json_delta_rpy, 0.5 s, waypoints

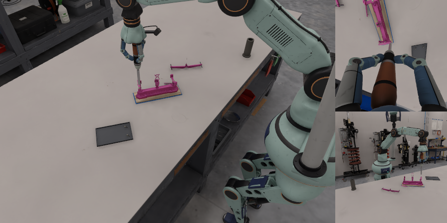R 604 184 250, 2 -1 -100, -16 99 -2, 22, tips 0 -26 145, 14 6 143, -14 7 143. Base. Camera -13 787 836, 42 -55 -73, -80 -60 -1

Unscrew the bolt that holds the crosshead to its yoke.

{"arm": {"position": {"x": 0.7, "y": -0.3, "z": -1.3}, "rotation": {"roll": 1.2, "pitch": -0.1, "yaw": -37.9}, "grip": 0.05, "thumb": {"thumb_x": 1.0, "thumb_y": 30.1, "thumb_z": -17.0}, "index": {"index_x": -22.0, "index_y": -20.0, "index_z": -19.0}, "middle": {"middle_x": 21.0, "middle_y": -17.9, "middle_z": -17.1}}}
